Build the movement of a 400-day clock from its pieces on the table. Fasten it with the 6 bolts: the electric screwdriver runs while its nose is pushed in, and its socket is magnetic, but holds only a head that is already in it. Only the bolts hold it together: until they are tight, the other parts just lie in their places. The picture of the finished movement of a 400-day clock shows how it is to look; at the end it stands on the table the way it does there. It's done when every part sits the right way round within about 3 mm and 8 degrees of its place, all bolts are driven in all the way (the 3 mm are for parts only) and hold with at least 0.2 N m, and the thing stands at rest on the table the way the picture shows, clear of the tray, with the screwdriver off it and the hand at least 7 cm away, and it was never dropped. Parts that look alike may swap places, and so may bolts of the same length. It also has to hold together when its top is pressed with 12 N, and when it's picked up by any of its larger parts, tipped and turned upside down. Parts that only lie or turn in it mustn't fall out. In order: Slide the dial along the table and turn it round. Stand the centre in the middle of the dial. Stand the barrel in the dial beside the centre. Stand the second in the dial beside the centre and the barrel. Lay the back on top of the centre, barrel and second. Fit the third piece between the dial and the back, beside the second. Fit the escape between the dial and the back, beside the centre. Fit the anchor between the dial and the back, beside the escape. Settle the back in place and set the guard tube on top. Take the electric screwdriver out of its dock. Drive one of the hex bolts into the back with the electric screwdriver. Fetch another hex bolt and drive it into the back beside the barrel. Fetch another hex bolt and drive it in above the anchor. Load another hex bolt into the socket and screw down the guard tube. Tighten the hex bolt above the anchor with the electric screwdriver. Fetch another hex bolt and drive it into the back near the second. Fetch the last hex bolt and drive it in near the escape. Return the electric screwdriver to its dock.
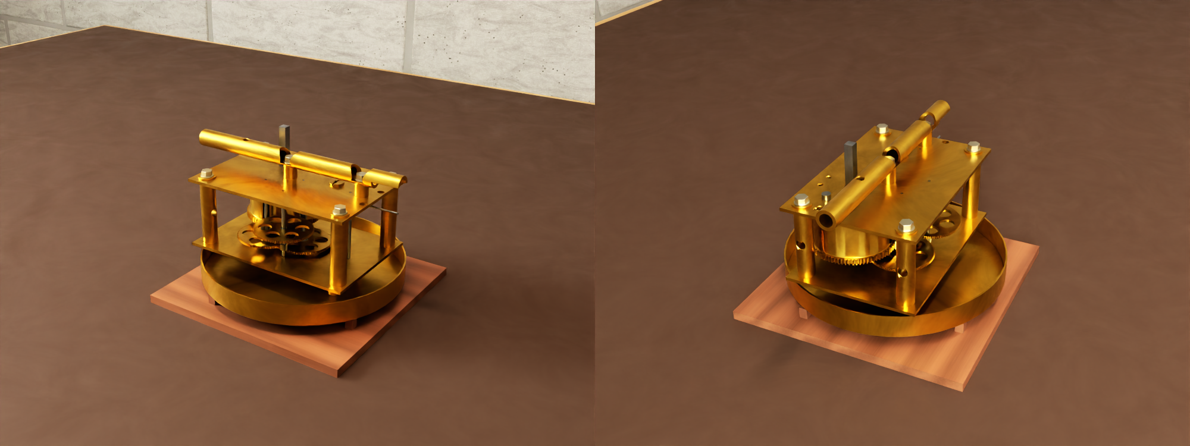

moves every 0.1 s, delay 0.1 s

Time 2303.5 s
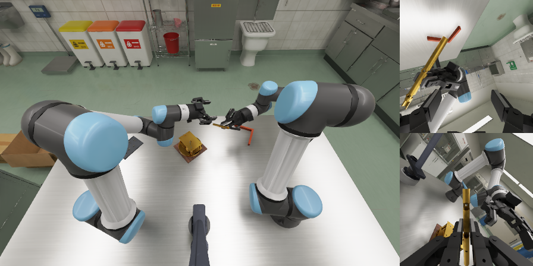C553 R532659378415503448466421551011 L519646396583536542466473590085

R492511486525486508500 L488530529473491505500
R493512487525486509500 L487532525473491505500
R493513488524485509500 L486531521473491505500
R493513489523485509500 L484530518473490505500
R493513491523484509500 L483529515473490505500
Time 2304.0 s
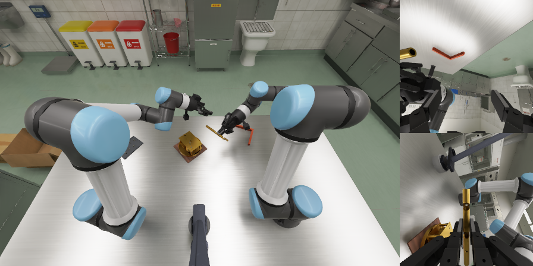C553 R527665370429519432474404501011 L512661411573562528453516587085

R494513492523484510500 L482526512473490505500
R494513493522483510500 L482524508473490505500
R494513495521483510500 L481522505474490505500
R494512496521482511500 L481520502474490506500
R494512497521481511500 L480518500474490506500
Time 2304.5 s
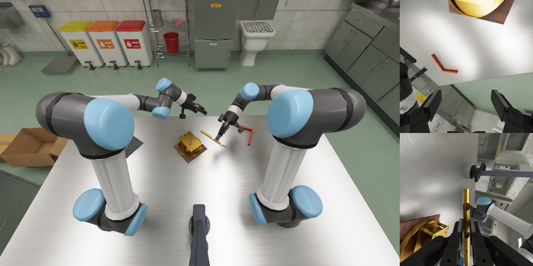C553 R524672366447537424499410457011 L503676417564576505436550559085

R494512498520481511500 L480513498474490506500
R494511500519481511500 L479511496474490506500
R494510501519481511500 L479507494474490506500
R493509502518480510500 L480504492474490505500
R492509502518479510500 L480502490474490506500
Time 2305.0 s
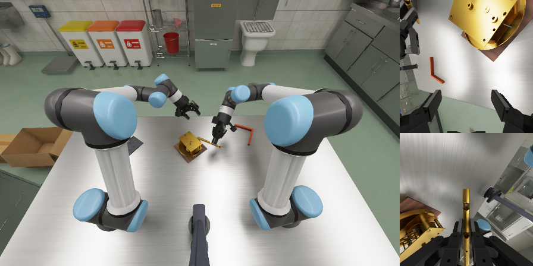C553 R521679366465556425537435434011 L492683416558579479423561516085

R492509503518479510500 L481500489473490506500
R491508505518479511500 L481497489473491506500
R489507506517478510500 L481495489473491506500
R488505507516478509500 L481495489474491507500
R488504508516477509500 L481498489473492507500
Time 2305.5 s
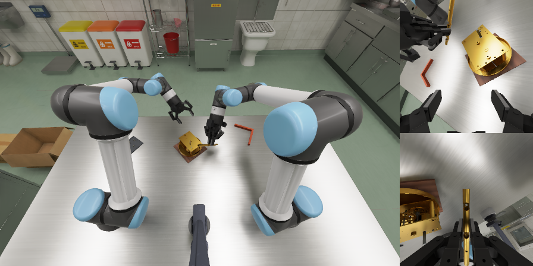C553 R516683368481574436573467440011 L481682410557568453418550472085

R487503508516477509500 L483508489473492506500
R486502508516477509500 L484521489473492506500
R485500508515476508500 L485526489474493506500
R484499509515476508500 L487524490477495505500
R482497509515476507500 L490520492481496504500
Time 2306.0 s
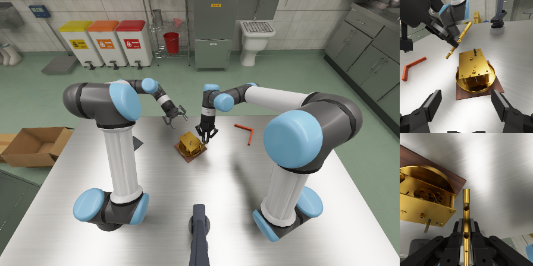C553 R508685372492588454596494473011 L472689404559547434420518442085

R482496509515476506500 L492515494486497503500
R481495509515475506500 L495508496492498502500
R479493508515475506500 L498504498
R478491507515476505500
R477489507515475504500
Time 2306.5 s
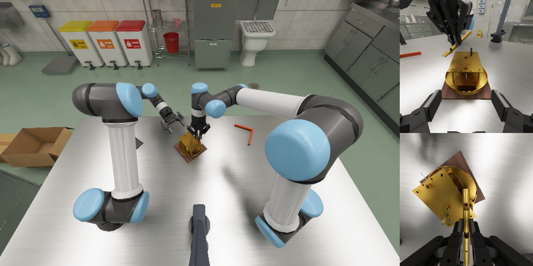C553 R498683377498597478598507520011 L468695401560534428423500436085

R476489507515475504500
R476489506516475503500
R482500504512481502500
R490515501507490501500
R496522500
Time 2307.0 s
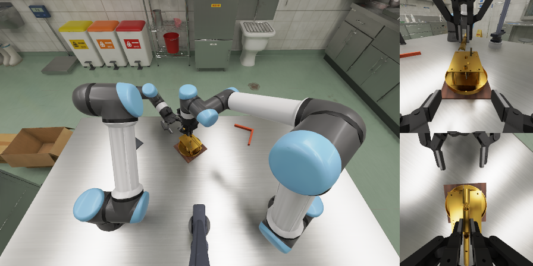C553 R486678381496600503579501562011 L468695401560535428423500436085

R499518500
R500511500500500501500
hold
R500501500
hold
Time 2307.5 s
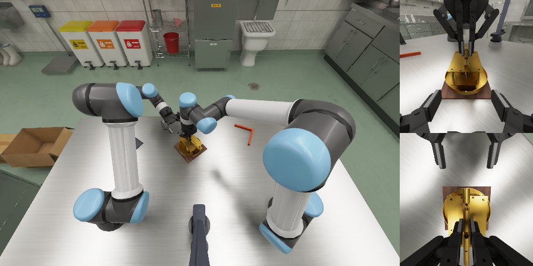C553 R485686381495600505577500564011 L468695401560535428423500436085

hold
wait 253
L502499500499500500460
L505495499498500499460
L508492497498500498460
L510492497498500498460
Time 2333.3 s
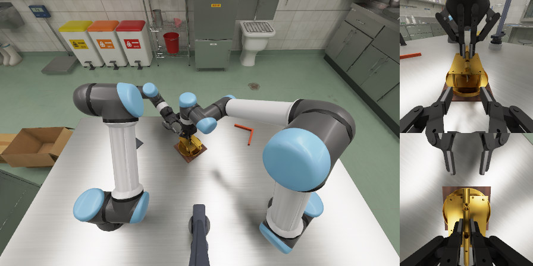C553 R485686381495600505577500564011 L470694400561533427423500436043

L510492497498500498460
L509492497498500498482
L509492496498500498500
L510493495498500498500
L510494494
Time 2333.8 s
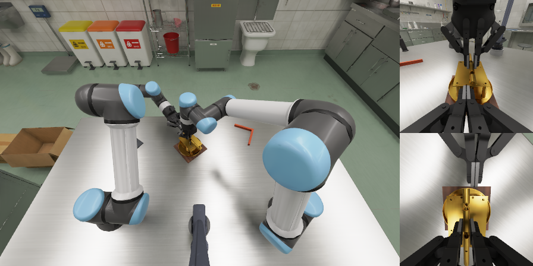C553 R485686381495600505577500564011 L475690398561528426423500436000

L510498492
L508501491499500500500
L505502494
L504501496
hold
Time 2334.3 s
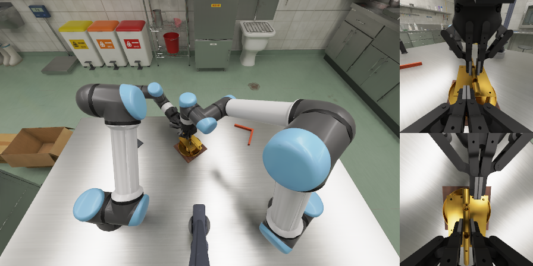C553 R485686381495600505577500564011 L479689395562527426423500436000

hold
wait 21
L500501499
L499502499
L499503499500500499500
L500503500
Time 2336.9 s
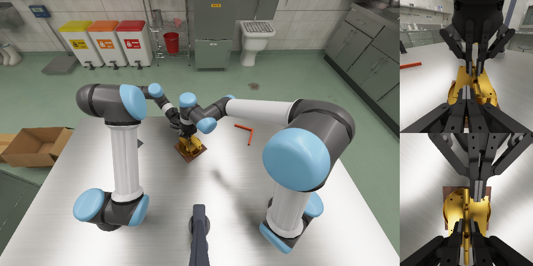C553 R485686381495600505577500564011 L479690394562527426423500436000

L500503500
hold
hold
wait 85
R500499500
R500497499
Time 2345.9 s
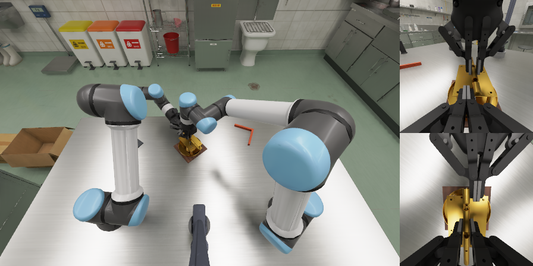C553 R485686381495600505577500564011 L479691394562526426423500436000

R500496498
R500494497
R500493498
R501492498
R502493498
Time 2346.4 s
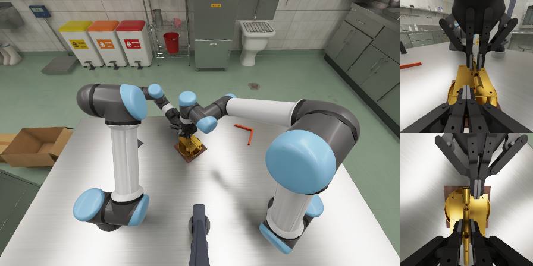C553 R485683380495600506577500564011 L479691394562526426423501436000

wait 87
L500501500
hold
hold
hold
L500502500
hold
L499502499
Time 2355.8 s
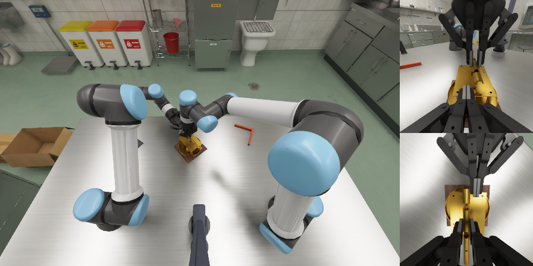C553 R485682379495600505577500564011 L479691394562526426423500436000

hold
hold
hold
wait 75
L499502499
L499502498
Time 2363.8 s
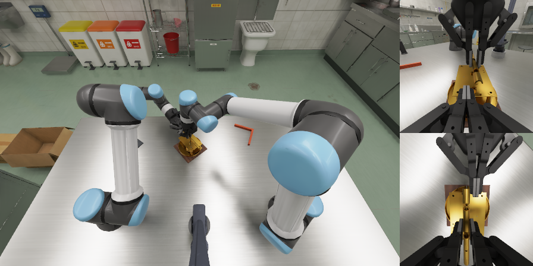C553 R485682379495600505577500564011 L479691394562526426423501436000

L500502498
hold
L501502498
L501502498500499500500
hold
hold
